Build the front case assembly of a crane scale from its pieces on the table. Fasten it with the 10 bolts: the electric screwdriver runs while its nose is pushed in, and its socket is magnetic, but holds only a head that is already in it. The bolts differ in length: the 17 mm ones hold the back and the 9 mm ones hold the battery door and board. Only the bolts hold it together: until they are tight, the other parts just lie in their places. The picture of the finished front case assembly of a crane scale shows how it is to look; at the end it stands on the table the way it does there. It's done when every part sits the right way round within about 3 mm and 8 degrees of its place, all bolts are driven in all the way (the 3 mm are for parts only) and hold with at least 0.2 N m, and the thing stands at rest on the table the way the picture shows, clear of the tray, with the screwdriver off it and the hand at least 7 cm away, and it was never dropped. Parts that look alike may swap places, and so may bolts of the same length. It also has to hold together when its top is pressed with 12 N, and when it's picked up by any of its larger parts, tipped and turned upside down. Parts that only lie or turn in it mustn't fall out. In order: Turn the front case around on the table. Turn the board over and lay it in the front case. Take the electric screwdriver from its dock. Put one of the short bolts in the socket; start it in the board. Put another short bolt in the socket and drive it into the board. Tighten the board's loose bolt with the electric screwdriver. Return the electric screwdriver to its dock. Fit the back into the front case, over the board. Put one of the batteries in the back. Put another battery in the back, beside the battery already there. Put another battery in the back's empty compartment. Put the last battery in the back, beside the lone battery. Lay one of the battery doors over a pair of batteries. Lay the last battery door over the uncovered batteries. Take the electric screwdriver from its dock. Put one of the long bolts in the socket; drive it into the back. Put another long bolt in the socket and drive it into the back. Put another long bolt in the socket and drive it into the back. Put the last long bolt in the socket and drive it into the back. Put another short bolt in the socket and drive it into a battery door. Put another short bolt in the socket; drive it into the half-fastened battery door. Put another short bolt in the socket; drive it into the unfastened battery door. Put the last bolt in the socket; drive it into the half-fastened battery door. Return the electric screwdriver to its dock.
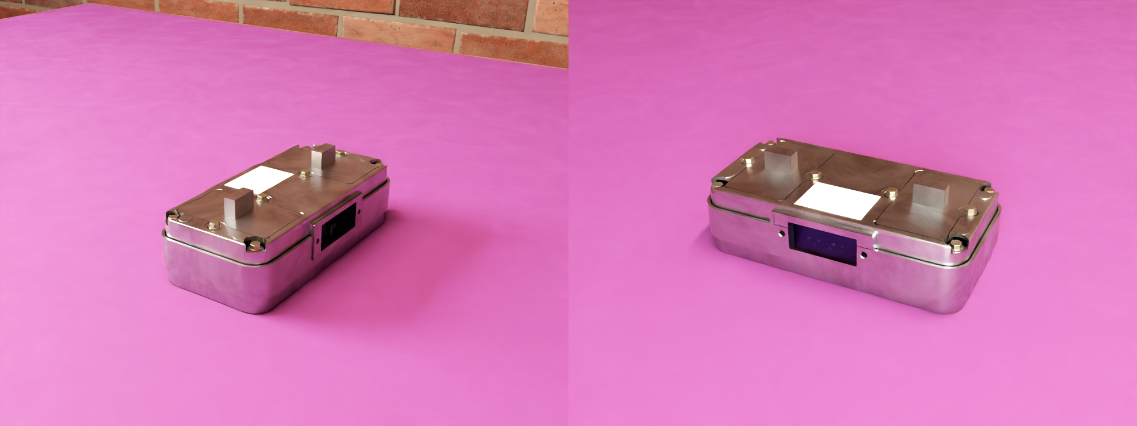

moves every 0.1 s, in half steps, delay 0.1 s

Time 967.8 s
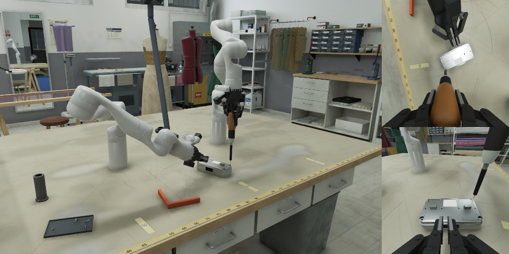C516 R514633577550552570581502441008e409550504 L543590582500600498453501588036e536485657

R523518516 L498498499
R508516506
R501508503
hold
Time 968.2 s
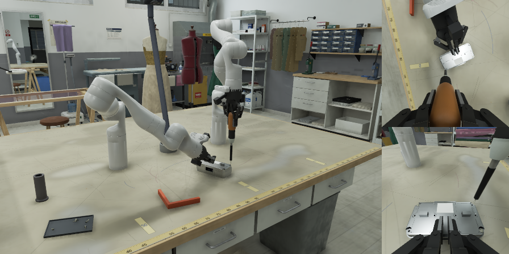C516 R520636581548558566580501440008e419546506 L543590582500600498453502588036e535485657

hold
hold
hold
hold
hold
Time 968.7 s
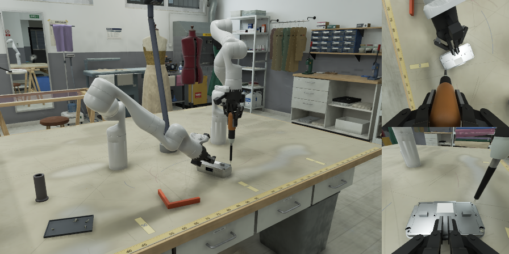C516 R520636581548558566580501440008e419546506 L543590582500600498453501588036e535485657

hold
hold
hold
hold
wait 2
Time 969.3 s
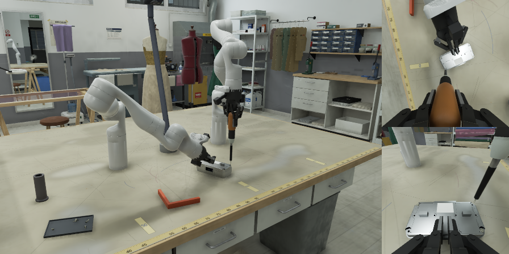C516 R520636581548558566580501440008e419546506 L543590582500600498453501588036e535485657

hold
hold
hold
hold
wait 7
